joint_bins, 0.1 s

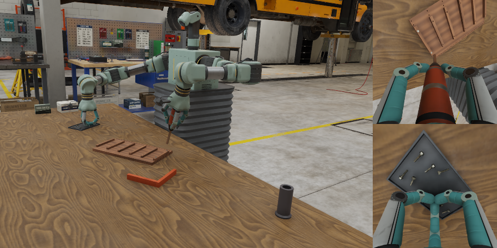R joints 71 30 -77 78 -142 109 -36, 573 -195 4, 0 -1 -100, -68 -73 0, 1, tips 0 -9 130, 7 4 130, -8 4 130. L joints 108 80 -107 95 -96 102 -77, 413 437 156, -1 -39 -92, 50 -80 34, 26, tips 0 22 145, 18 -10 145, -18 -10 145. Torso joints 289. Base. Camera 1074 1505 502, -54 -80 -27, -83 55 4

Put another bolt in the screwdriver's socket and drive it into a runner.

128 127 128 124 129 127 125 0 128 128 128 128 128 128 128 128 128 128 128 128 128 128 128 128 21 128 128 128 128 128 128 128 128 128 128 128 128 128
